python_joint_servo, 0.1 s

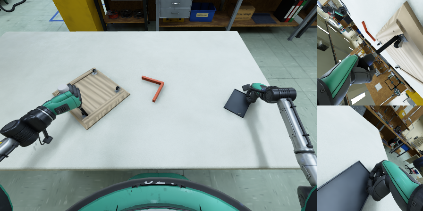R joints 7 31 6 87 20 -52 17, 519 -455 0, 8 -3 -100, 94 -34 9, 0, tips 18 37 106, 19 58 108, 6 43 74, -10 40 66, -21 39 60. L joints -36 51 13 119 -26 7 -23, 462 344 148, 96 27 -9, -25 95 16, 0, tips 35 -64 102, 20 -38 66, 6 -37 67, -10 -33 62, -22 -32 59. Torso joints 280. Base. Head 0 52. Camera 111 0 561, 54 0 -84, 0 -100 0
right.servo_j([0.131, 0.548, 0.099, 1.517, 0.342, -0.910, 0.305])
right.gripper.move(0.000)
right.move_thumb(0.018, 0.037, 0.106)
right.move_index(0.019, 0.058, 0.108)
right.move_middle(0.006, 0.043, 0.074)
right.move_ring(-0.010, 0.040, 0.066)
right.move_little(-0.021, 0.039, 0.060)
left.servo_j([-0.620, 0.888, 0.223, 2.078, -0.446, 0.116, -0.400])
left.gripper.move(0.000)
left.move_thumb(0.035, -0.064, 0.102)
left.move_index(0.020, -0.038, 0.066)
left.move_middle(0.006, -0.037, 0.067)
left.move_ring(-0.010, -0.033, 0.062)
left.move_little(-0.022, -0.032, 0.059)
torso.move(0.280)
base.move(0.000, 0.000, 0.000)
head.move(0.001, 0.908)

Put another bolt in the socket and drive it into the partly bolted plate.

right.servo_j([0.134, 0.548, 0.097, 1.511, 0.341, -0.909, 0.304])
right.move_index(0.018, 0.059, 0.109)
right.move_middle(0.006, 0.043, 0.075)
right.move_ring(-0.010, 0.041, 0.066)
left.servo_j([-0.616, 0.877, 0.216, 2.070, -0.454, 0.123, -0.410])
left.move_thumb(0.035, -0.066, 0.102)
left.move_index(0.020, -0.046, 0.057)
left.move_middle(0.005, -0.046, 0.062)
left.move_ring(-0.011, -0.042, 0.056)
left.move_little(-0.023, -0.042, 0.048)
head.move(0.003, 0.908)
